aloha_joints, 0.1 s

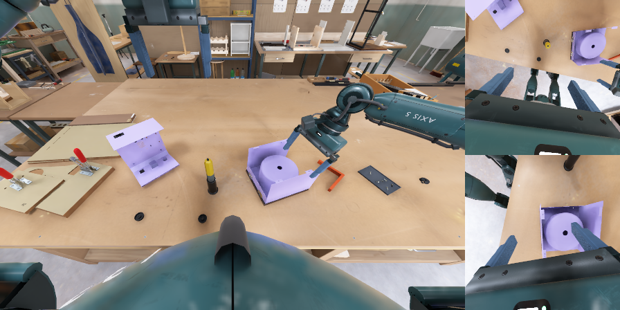R joints 88 59 -90 106 -77 78 -74, 438 -212 269, -4 31 -95, 87 49 12, 110. L joints 113 24 -77 79 -72 115 -118, 459 112 521, 0 0 -100, 0 -100 0, 110. Torso joints 461. Base. Head 0 46. Camera 110 0 630, 69 0 -72, 0 -100 0
[1.976, 0.425, -1.340, 1.381, -1.251, 2.015, -2.068, 1.00, 1.542, 1.023, -1.563, 1.850, -1.345, 1.353, -1.299, 1.00, 0.461, 0.000, 0.000, 0.000, 0.001, 0.803]

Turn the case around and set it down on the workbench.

[1.969, 0.429, -1.340, 1.393, -1.254, 2.010, -2.063, 1.00, 1.608, 0.969, -1.701, 1.840, -1.384, 1.310, -1.225, 1.00, 0.465, 0.000, 0.000, 0.000, 0.002, 0.801]
